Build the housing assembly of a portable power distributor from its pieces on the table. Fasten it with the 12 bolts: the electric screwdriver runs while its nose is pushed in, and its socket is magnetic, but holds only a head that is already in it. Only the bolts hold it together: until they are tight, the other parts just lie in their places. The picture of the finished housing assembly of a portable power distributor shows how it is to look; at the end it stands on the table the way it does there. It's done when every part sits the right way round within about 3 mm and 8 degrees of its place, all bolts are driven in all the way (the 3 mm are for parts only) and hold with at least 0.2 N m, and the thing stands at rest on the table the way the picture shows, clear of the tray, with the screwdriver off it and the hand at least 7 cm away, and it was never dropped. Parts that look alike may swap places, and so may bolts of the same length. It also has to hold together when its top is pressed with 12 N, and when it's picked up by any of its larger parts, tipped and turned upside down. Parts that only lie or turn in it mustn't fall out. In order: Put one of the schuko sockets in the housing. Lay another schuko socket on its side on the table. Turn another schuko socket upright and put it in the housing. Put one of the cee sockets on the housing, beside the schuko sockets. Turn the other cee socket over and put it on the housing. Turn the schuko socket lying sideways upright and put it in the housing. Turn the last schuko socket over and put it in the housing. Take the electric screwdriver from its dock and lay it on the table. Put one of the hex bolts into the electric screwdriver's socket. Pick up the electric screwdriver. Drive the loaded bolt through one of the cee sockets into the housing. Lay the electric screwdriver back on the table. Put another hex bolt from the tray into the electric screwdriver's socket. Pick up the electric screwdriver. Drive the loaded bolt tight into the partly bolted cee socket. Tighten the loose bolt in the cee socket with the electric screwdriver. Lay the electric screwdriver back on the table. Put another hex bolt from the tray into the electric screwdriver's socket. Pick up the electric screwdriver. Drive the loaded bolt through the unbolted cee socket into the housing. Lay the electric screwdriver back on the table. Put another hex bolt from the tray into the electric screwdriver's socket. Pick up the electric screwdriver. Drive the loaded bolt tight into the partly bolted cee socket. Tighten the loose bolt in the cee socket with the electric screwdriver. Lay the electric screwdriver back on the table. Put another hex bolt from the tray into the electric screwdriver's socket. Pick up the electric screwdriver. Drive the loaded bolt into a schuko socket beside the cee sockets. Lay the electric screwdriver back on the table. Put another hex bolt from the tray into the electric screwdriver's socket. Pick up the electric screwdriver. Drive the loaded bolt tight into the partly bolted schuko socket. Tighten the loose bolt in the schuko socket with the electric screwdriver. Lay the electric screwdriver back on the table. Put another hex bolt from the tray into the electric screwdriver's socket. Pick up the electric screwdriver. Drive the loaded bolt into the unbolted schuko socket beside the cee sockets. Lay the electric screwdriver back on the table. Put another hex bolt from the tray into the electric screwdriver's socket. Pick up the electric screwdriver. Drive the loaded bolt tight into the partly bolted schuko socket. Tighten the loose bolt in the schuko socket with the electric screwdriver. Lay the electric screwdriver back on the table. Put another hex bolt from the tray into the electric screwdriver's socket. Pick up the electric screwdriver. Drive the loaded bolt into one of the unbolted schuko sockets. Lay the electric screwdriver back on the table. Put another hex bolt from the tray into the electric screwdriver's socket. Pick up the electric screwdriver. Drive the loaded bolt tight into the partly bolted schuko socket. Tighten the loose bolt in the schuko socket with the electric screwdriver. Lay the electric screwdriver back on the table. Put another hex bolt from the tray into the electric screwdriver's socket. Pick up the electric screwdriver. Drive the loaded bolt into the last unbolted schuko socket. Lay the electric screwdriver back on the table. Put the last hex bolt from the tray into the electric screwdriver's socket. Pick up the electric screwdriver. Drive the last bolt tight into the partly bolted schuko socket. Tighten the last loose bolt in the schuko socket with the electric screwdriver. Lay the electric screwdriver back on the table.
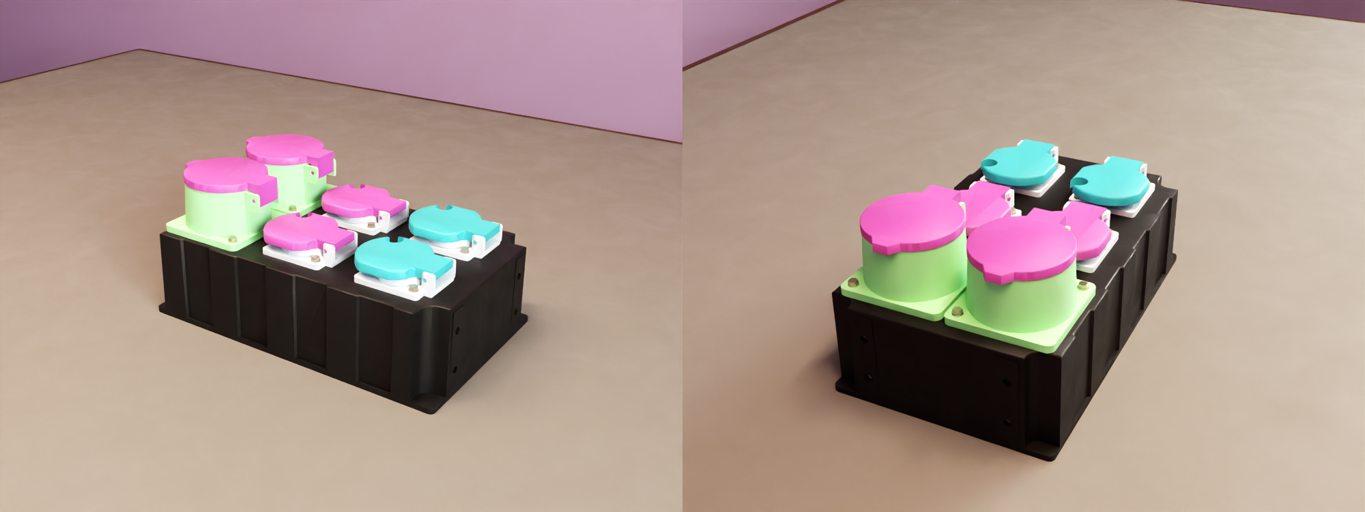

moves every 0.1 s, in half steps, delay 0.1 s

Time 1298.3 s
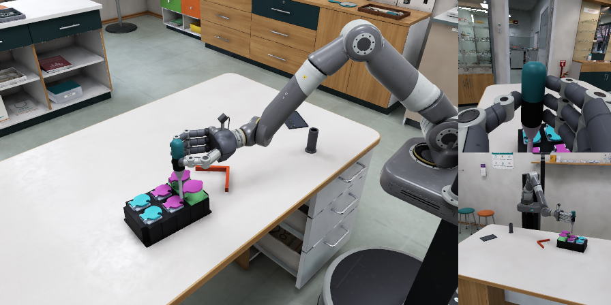C535 R465664479413500450450500587030t500470676i530523678m500523678r470523678e591591518

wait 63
Rm500487496
hold
hold
hold
hold
hold
hold
hold
hold
hold
hold
hold
hold
hold
hold
hold
hold
hold
hold
hold
hold
hold
hold
hold
hold
hold
hold
hold
hold
hold
hold
hold
hold
hold
hold
hold
hold
hold
hold
hold
hold
hold
hold
hold
hold
hold
hold
hold
hold
R499498502
R490496502
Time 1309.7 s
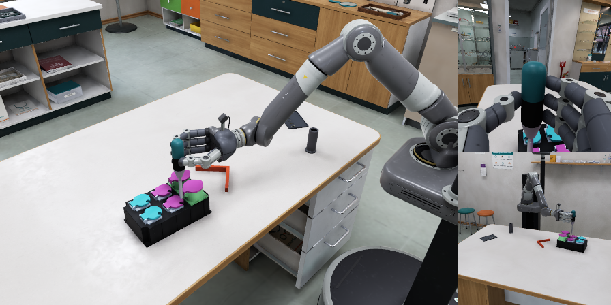C535 R465664479413500450450500587030t500470676i530523678m500523678r470523678e591590518

R478494505
R456494505
R440494507
R447502508498500499500
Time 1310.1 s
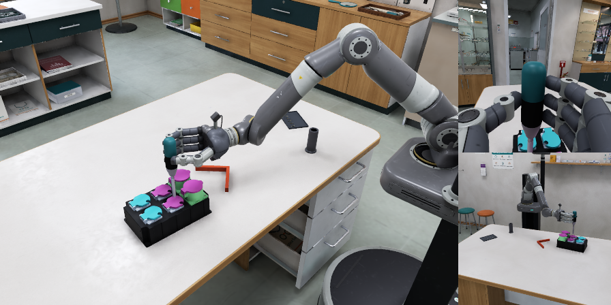C535 R458663480413500450450500587030t500470676i530523678m500523678r470523678e589593518

R468508504
R486506501
hold
hold
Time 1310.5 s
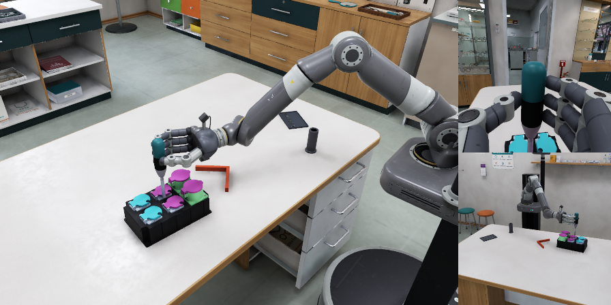C535 R451665481414500450450500586030t500470676i530523678m500523678r470523678e585599518

R503496500
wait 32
Rr500485495
hold
hold
hold
hold
hold
hold
hold
hold
hold
hold
hold
hold
hold
hold
hold
hold
hold
hold
hold
hold
hold
hold
hold
hold
R502504501
